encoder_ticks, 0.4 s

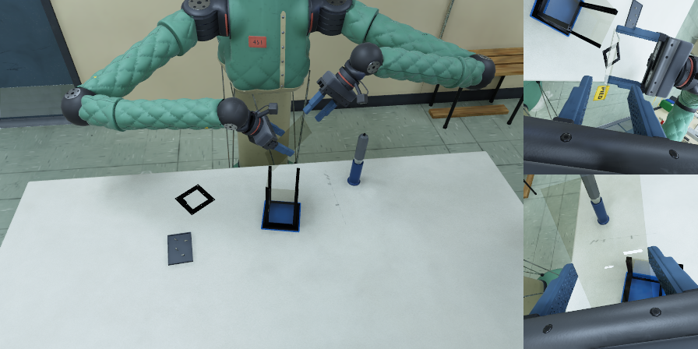R joints 76 47 -75 123 107 -56 -32, 609 3 294, -13 73 -67, 98 18 0, 85. L joints 73 56 -59 133 -82 67 -95, 585 89 379, 13 -66 -74, 13 -73 67, 44. Torso joints 661. Base. Camera 1534 -140 1114, -69 5 -72, 8 100 -1
2911,2584,1196,3445,3269,1408,1688,85,2882,2683,1377,3558,1111,2808,971,44,661,0,0,2048

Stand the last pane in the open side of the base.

2911,2584,1196,3445,3270,1408,1687,72,2871,2667,1363,3559,1082,2800,982,34,661,0,0,2048
